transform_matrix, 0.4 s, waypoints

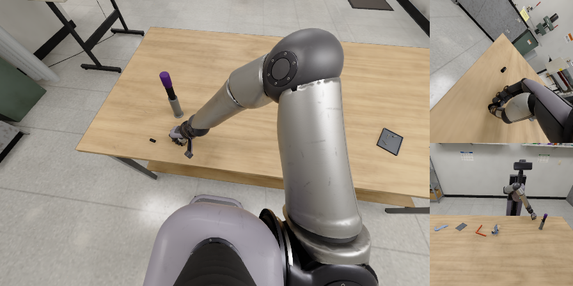R 355 186 24, 0 0 -100, 25 97 0, 5, tips 13 29 104, 20 46 105, 5 48 106, -8 35 47. Base. Head 8 64. Camera 112 8 566, 43 6 -90, 14 -99 0
matrix: -0.968 0.251 0.004 0.355 0.251 0.968 0.003 0.186 -0.003 0.004 -1.000 0.024; gripper: 0.005; thumb: 0.013 0.029 0.104; index: 0.020 0.046 0.105; middle: 0.005 0.048 0.106; ring: -0.008 0.035 0.047
base: 0.000 0.000 0.000
head: 0.138 1.118

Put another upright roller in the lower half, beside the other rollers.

matrix: -0.965 0.261 0.005 0.355 0.261 0.965 0.001 0.186 -0.005 0.002 -1.000 0.029; gripper: 0.000; thumb: 0.014 0.040 0.100; index: 0.019 0.042 0.104; middle: 0.005 0.042 0.103; ring: -0.008 0.036 0.046
